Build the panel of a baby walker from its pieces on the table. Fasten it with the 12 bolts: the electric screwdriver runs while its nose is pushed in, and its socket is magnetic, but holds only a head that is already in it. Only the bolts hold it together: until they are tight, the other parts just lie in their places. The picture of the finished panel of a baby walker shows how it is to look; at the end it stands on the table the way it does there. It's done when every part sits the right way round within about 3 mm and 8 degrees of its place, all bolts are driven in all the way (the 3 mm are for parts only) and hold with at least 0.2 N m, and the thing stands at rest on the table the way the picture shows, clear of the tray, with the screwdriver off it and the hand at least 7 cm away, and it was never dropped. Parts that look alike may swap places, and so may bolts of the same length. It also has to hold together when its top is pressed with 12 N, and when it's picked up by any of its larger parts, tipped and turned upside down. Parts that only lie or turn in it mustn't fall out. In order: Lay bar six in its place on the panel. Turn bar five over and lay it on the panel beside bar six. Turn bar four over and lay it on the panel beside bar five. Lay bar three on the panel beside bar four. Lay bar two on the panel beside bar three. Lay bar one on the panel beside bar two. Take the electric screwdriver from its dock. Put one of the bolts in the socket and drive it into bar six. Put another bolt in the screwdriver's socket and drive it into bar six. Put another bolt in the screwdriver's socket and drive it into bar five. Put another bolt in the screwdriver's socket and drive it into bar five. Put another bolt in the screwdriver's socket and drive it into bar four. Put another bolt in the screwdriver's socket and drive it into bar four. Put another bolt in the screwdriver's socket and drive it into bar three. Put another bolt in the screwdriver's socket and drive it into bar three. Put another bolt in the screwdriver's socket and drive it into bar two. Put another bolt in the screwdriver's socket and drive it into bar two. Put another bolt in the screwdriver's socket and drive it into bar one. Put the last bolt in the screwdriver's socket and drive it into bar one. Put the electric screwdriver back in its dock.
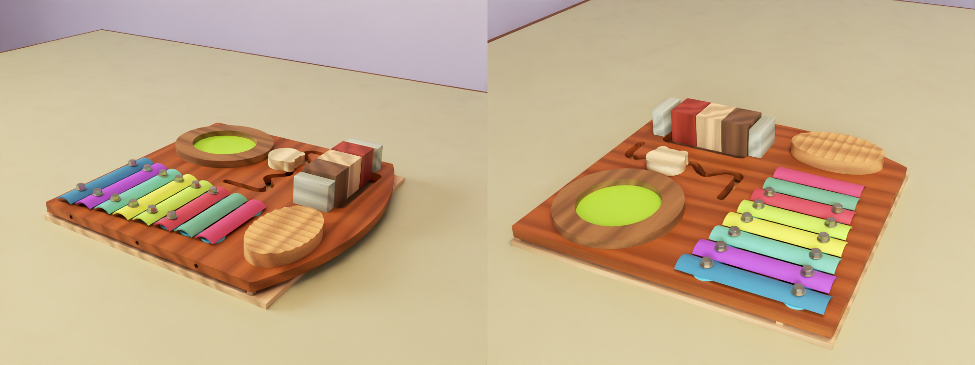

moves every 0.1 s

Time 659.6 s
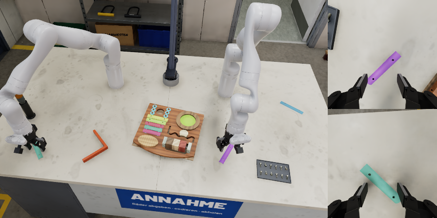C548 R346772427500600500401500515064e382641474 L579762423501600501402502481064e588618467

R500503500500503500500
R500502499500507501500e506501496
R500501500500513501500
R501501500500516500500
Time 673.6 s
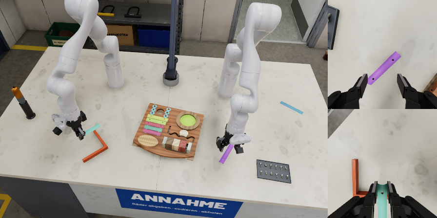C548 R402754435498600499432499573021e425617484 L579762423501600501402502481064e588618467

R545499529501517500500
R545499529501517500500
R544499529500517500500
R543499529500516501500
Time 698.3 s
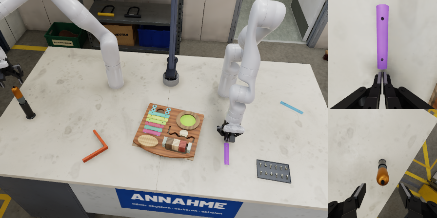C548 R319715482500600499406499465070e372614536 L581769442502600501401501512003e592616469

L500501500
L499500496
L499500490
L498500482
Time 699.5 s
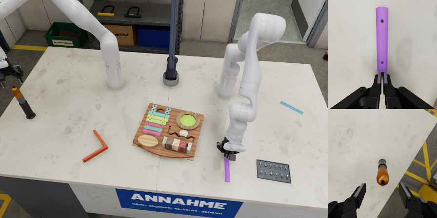C548 R319715482499600499406499465070e372614536 L578769418502600501401502512003e591624459

L495500471
L496500472
L496500472
L496501474
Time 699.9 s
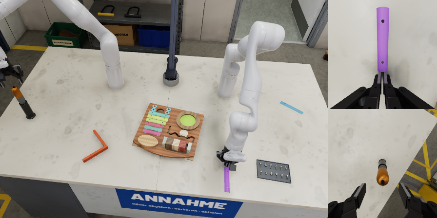C548 R319715482499600499406499465070e372614536 L576769406502600501401501512003e591629454

L496500477
L497500481
L499500486
L499500489
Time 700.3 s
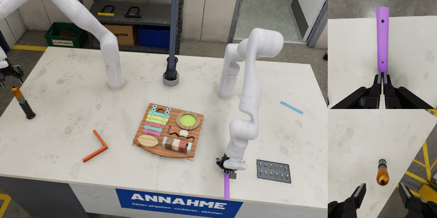C548 R319715482499600499406499465070e372614536 L575769398502600501401502512002e590633450

L499499490
L499500494
L500500499
L500495501
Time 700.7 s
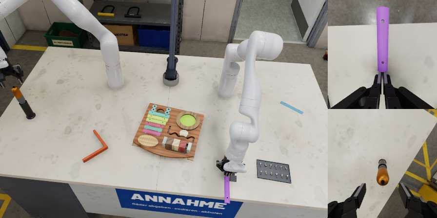C548 R319715482499600499406499465070e372614536 L575769395502600501401502512003e590635449

L500490500500500499530
L499490494
L498493484
L497497472
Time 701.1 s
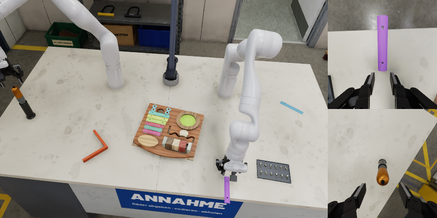C548 R319715482500600499406499465070e372614536 L574765393502600501401502512034e589634450

L495501464
L494501460
L494501459
L494500459
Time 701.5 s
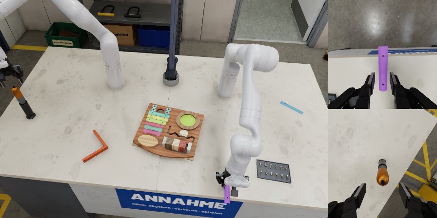C548 R319715482499600499406499465070e372614536 L572765376503600501401502512033e587645442

L494501464
L496500473
L498501483
L499501492
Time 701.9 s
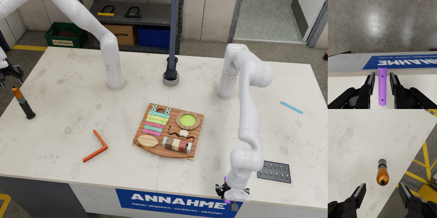C548 R319715482499600499406499465070e372614536 L570765364503600501401502512033e585657435

hold
hold
hold
hold
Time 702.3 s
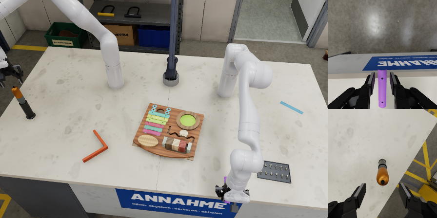C548 R319715482499600499406499465070e372614536 L570765363503600501401502512033e585657435

hold
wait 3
L500502500
L500505500
L500509500
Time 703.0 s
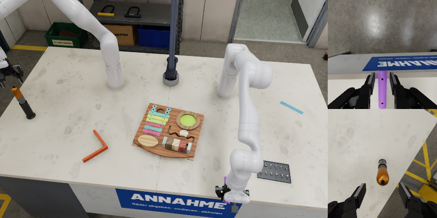C548 R319715482500600499406499465070e372614536 L570766363503600501401502512033e585657435

L500511500
L500509500
L500508500
L500506500
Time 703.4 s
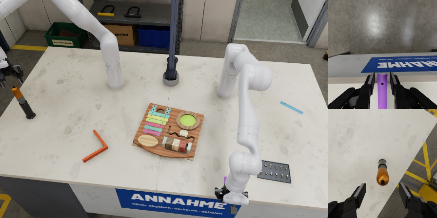C548 R319715482500600499406499465070e372614536 L570770363503600501401502512033e585659434

hold
hold
L500500500500500500485
L500500500
hold
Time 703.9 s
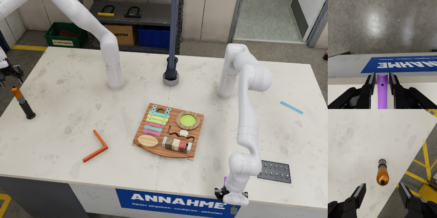C548 R319715482500600499406499465070e372614536 L570771363503600501401502512031e585660434

hold
L500499500
L500495500500500501497
L500490501500500501497
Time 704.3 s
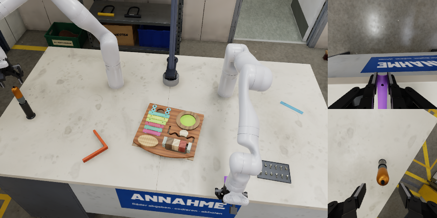C548 R319715482500600499406499465070e372614536 L570770363502600501401502512021e585659434

L501486504500500500497
L501485511
L502485519500500500497
L503485524500500500497
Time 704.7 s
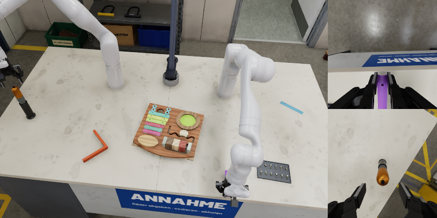C548 R319715482500600499406499465070e372614536 L571763369502600501401502512021e586652438

L503489522500500500497
L501493515501500500497
L501496507501500500497
L500498502501500500497
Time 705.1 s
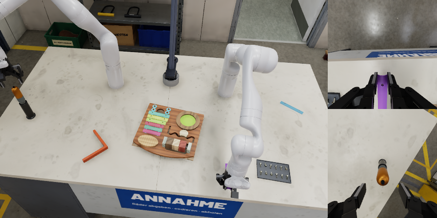C548 R319715482500600499406499465070e372614536 L571761374502600501401502512021e587644442

L500500501500500500497
hold
L500500500500500500497
hold
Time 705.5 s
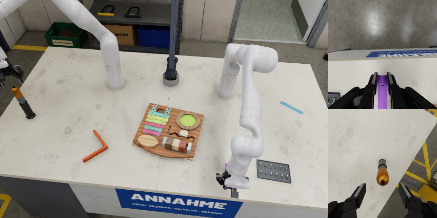C548 R319715482500600499406499465070e372614536 L571761375502600501401502512021e587644442

hold
hold
hold
L500497500
L500491500
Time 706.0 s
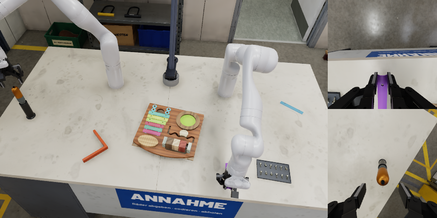C548 R319715482500600499406499465070e372614536 L571760375502600501401502512021e587644442

L495483503500502500497
L485478510500506500497
L473478519500511500500e493481514
L465482525500514499500
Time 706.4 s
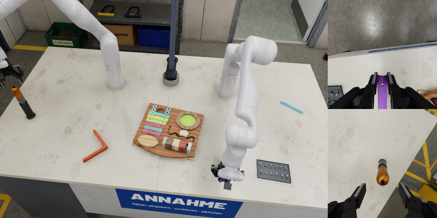C548 R319715482500600499406499465070e372614536 L564751380502600501403502523021e586638446

L462485528500515499500
L459487530501516500500
L461487531501516500500
L461488533500517500500
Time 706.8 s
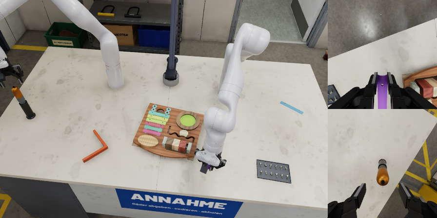C548 R319715482500600499406499465070e372614536 L547746393503600500411502545021e579631453

L462489535500516501500
L463490535500516501500
L465492536501516500500
L464493537501517500500
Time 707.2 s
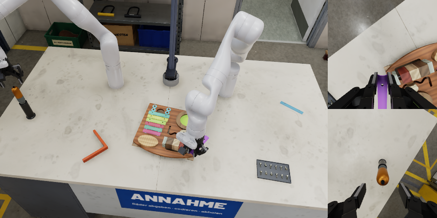C548 R319715482500600499406499465070e372614536 L533742406502600500422502563021e574625461

L465494538500516500500
L466495540500516500500
L467496541500517500500
L467497541500517500500
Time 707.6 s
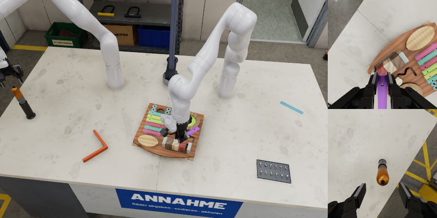C548 R319715482500600499406499465070e372614536 L516740424502600499442502582021e568621468

L468498541500516501500
L469499542500516501500
L472501542500517500500
L471502544500517500500
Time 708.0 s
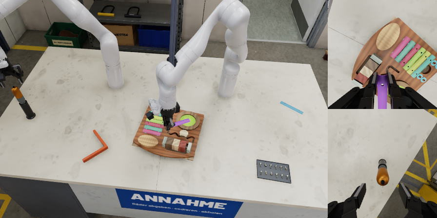C548 R319715482500600499406499465070e372614536 L503740442501600498464502593021e563618473

L473505545501517500500
L474507546500517500500
L475508545500516501500
L476509546500517501500
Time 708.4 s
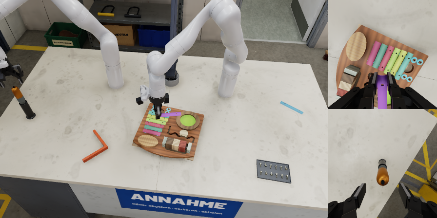C548 R319715482500600499406499465070e372614536 L491743462500600498488502599021e556618478

L478509544500517500500e483504506
L478511546500517500500
L479512545500517500500
L482513545500517500500
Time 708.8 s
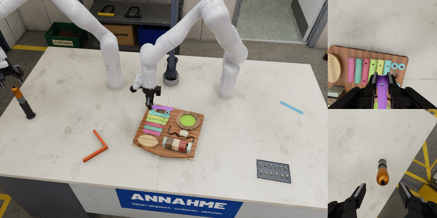C548 R319715482500600499406499465070e372614536 L482748481500600498513502599021e547620481

L486517539500514501500
L489521528500510501500
L495523515501506500500
L498519506
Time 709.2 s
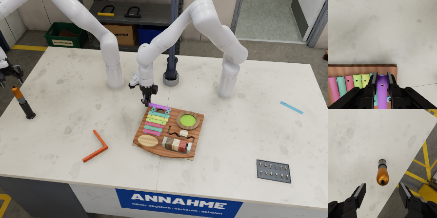C548 R319715482500600499406499465070e372614536 L479757491499600499526501596021e538624483

L499512501500500501500
hold
L500501500
hold
hold
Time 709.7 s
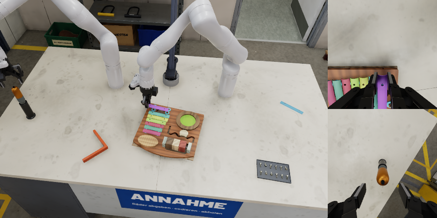C548 R319715482500600499406499465070e372614536 L478759491499600499526502597021e537626483

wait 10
L500501500
L500505500
L500509500
L500510500
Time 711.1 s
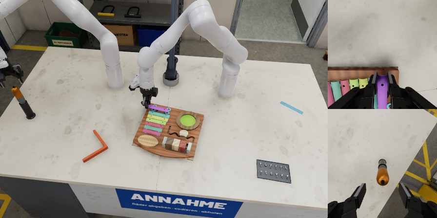C548 R319715482500600499406499465070e372614536 L478761491499600499526501597021e536627483

L500509500
L500507500
L500505500500500500514
L500502500500500500505
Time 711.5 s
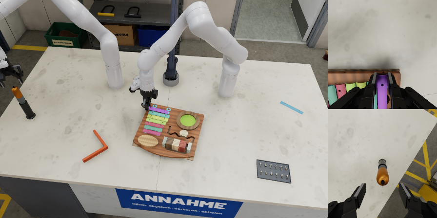C548 R319715482500600499406499465070e372614536 L478764491499600499526501597023e534628482

hold
hold
L499500500
L494499501
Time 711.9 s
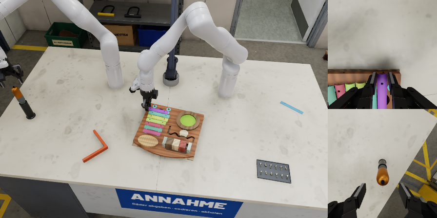C548 R319715482500600499406499465070e372614536 L478764491499600499526501597026e534628482

L490499503
L488499504
L489499504
L493499502
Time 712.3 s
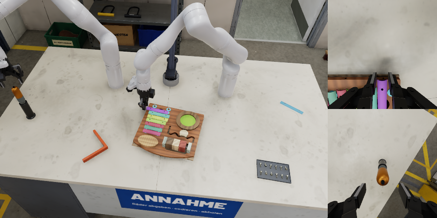C548 R319715482499600499406499465070e372614536 L474764493499600499526501597026e532630483

hold
hold
L500500500500500500483
hold
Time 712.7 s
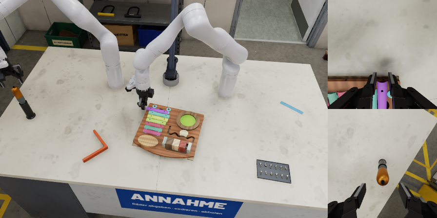C548 R319715482499600499406499465070e372614536 L473764493499600499526501597023e531630483

hold
hold
L501500500
L505500498
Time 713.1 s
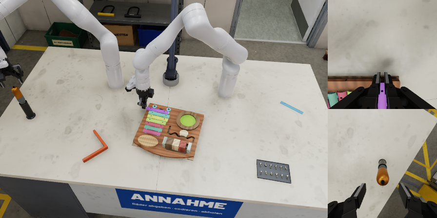C548 R319715482500600499406499465070e372614536 L473764493499600499526501597009e531630483

L509500497
L510500497
L508500498
L507500498
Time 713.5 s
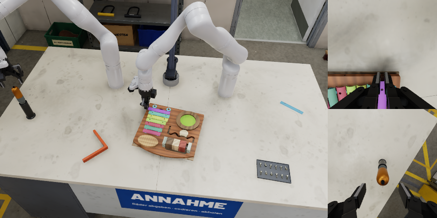C548 R319715482500600499406499465070e372614536 L477764492499600499526501597008e533629482

L504500498
hold
L501499500500500500532
L498497501
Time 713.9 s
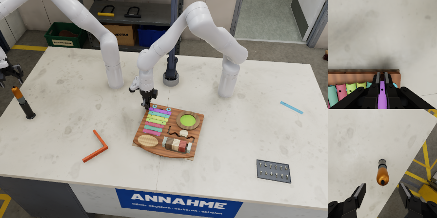C548 R319715482500600499406499465070e372614536 L478764491499600499526501597009e534628482

L497493501
L497487500
L498483500
L499485500
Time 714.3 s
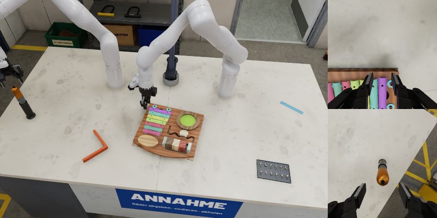C548 R319715482500600499406499465070e372614536 L477759492498600499526502597041e536626483

L500491501
L500496499
hold
hold
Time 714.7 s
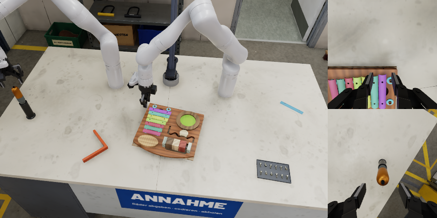C548 R319715482500600499406499465070e372614536 L477756492499600499526502597041e538625484

hold
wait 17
L500499500500500500524
L501493500
L503488498500498500500
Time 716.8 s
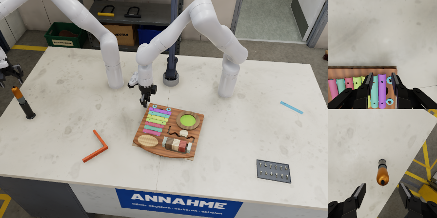C548 R319715482500600499406499465070e372614536 L477755492499600499526501597041e538624484

L512490490500492500500
L524497482500487499500
L532500477501483499500
L534500477501482499500
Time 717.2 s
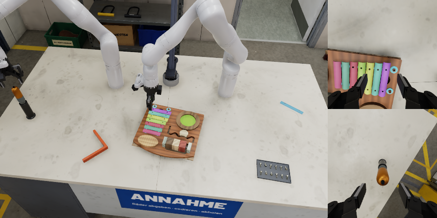C548 R319715482500600499406499465070e372614536 L486753485500600499509501600065e545620483

L535500478501481499500
L536501479501481499500
L538500479500482500500
L538499481500482500500
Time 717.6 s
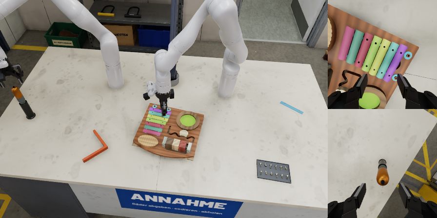C548 R319715482500600499406499465070e372614536 L501753476501600500482500598065e555616483

L539498482500482499500
L540499484501481499500
L541499484501481500500
L541499485501482500500
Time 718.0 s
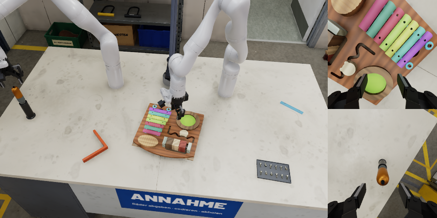C548 R319715482500600499406499465070e372614536 L518752469501600501456500590065e565611484

L541498486500482499500
L541498488500482499500
L542498489500481499500
L543499491501481499500
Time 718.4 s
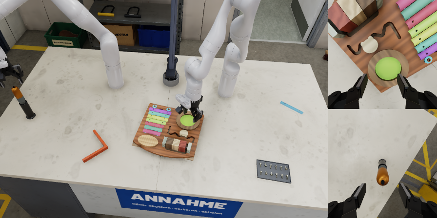C548 R319715482500600499406499465070e372614536 L536752464502600502433500574065e574608487

L543498491501482500500
L543498492500482500500
L544498494500481500500
L544499496501482499500
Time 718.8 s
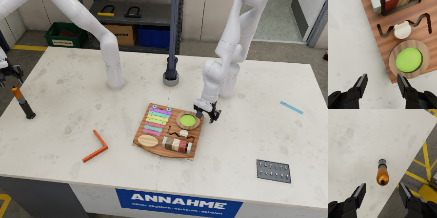C548 R319715482500600499406499465070e372614536 L555751461501600503415499553065e584605490

L544499496501482499500
L543500498500481500500
L544500499500481500500
L544499500500482499500
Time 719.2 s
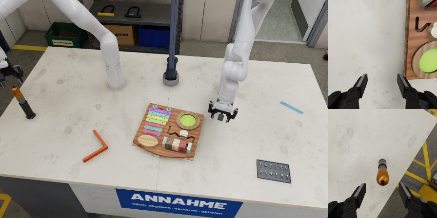C548 R319715482500600499406499465070e372614536 L574751460500600503404499528065e591604494

L544499501500482499500
L543499501500481499500
L543499503500482500500
L543499504500482500500
